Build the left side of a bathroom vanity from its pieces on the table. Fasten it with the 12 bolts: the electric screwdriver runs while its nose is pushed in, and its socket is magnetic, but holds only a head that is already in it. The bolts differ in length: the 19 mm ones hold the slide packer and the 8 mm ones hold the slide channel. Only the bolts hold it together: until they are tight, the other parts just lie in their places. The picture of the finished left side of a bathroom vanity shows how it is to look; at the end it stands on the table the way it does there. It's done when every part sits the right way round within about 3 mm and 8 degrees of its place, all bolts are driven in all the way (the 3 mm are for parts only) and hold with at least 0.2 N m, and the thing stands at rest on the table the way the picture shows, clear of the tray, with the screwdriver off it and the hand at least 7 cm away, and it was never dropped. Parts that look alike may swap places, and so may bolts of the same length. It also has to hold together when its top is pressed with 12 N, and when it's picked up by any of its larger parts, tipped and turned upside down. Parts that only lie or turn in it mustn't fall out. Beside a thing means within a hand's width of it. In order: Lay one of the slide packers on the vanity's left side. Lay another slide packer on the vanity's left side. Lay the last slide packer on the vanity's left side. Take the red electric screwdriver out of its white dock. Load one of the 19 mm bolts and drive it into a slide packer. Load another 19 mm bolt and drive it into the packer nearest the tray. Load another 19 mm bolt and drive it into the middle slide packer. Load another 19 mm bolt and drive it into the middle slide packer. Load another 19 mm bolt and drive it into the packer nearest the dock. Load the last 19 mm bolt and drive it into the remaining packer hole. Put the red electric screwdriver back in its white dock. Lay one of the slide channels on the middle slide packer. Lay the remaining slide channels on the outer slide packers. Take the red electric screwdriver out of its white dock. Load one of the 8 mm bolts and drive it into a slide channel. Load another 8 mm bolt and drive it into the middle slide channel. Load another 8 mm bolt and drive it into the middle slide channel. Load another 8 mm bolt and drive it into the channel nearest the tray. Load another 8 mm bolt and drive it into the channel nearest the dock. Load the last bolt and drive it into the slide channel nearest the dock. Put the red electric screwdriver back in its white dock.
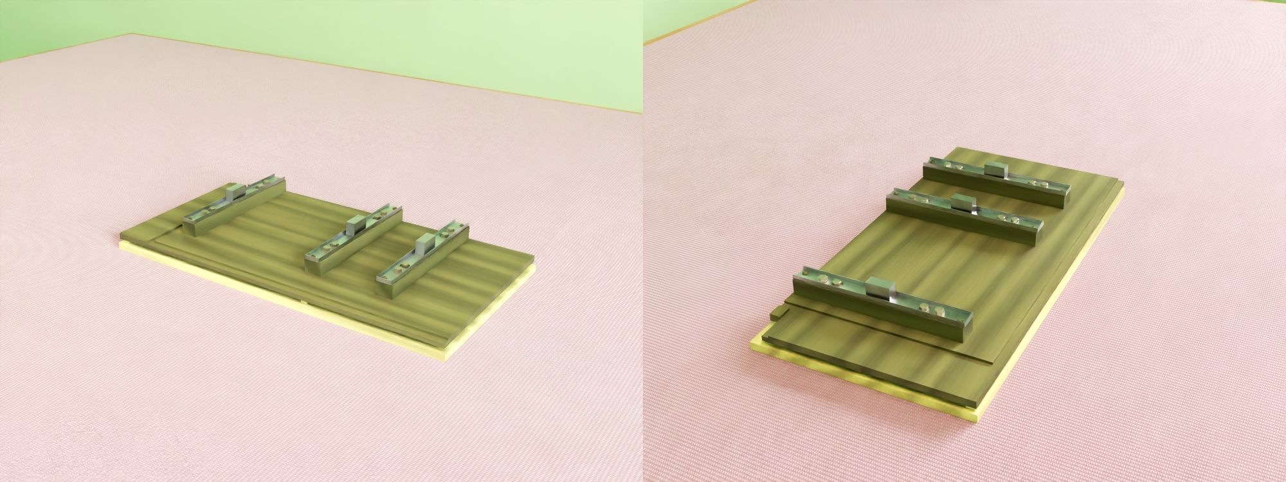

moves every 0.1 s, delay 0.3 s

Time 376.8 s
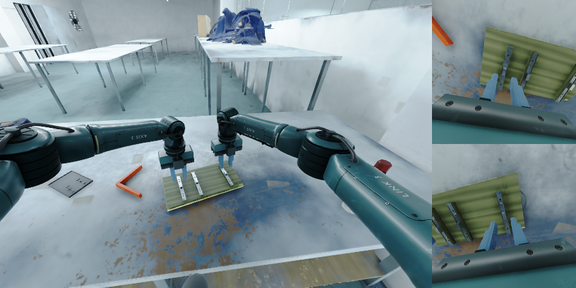C534 R511614377500600501593500537030e556551317 L466614358498600500593502538030e422541302

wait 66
B500502500
B500505500
B500510500
B500515500
B500520500
B500524500
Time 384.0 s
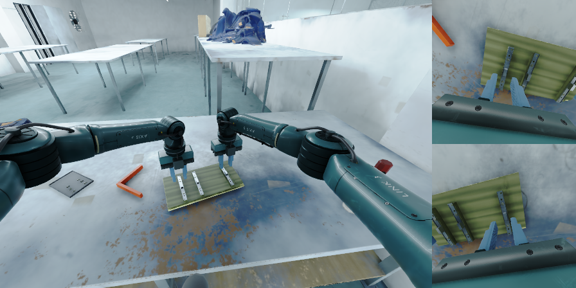C534 R511614377500600500593500537030e557551317 L466614358498600500593502538030e422541302

B500528500
B499531500
B499533500
B500535500
B500537499
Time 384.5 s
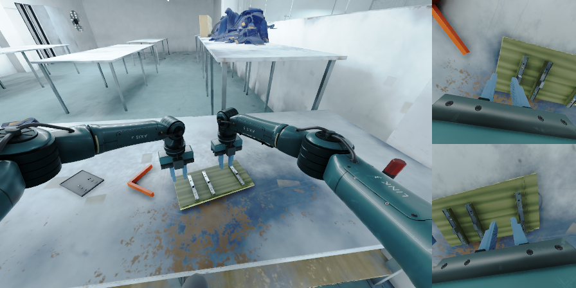C534 R511614377500600500593500537030e558551317 L466614358498600500593502538030e423541302

B500539499
B499539500
B500539500
B500538500
R500500500 B500536500
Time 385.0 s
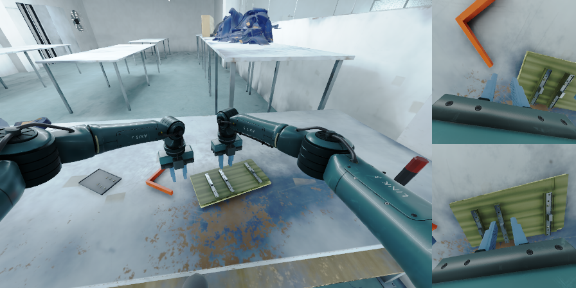C534 R511614377500600500593500537030e558551317 L466614358498600500593502538030e424541302

B499534500
L500500500 B499531500
B500527500
B500524500
B500520500
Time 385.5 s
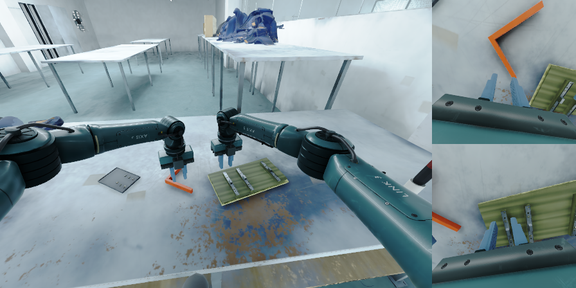C534 R511614377500600500593500537030e558551317 L466614358498600500593502538030e423541302

B500515500
B500510500
B500506500
B500502495
B500500482
